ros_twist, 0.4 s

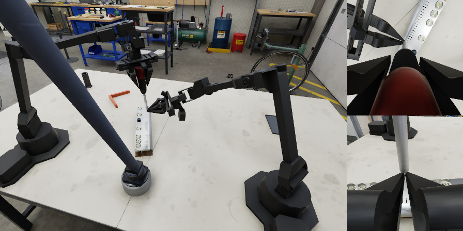R 273 48 121, -36 86 -37, 92 39 -1, 2. L 266 67 250, 0 -9 -100, -70 71 -6, 35. Camera -310 -211 571, 77 20 -60, 26 -97 1

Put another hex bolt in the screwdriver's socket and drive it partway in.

right_twist: {linear: {x: -0.002, y: 0.001, z: 0.001}, angular: {x: 0.00, y: 0.00, z: 0.01}}
right_gripper: {position: 0.000}
left_twist: {linear: {x: 0.000, y: 0.000, z: 0.000}, angular: {x: 0.00, y: 0.05, z: 0.53}}
left_gripper: {position: 0.024}
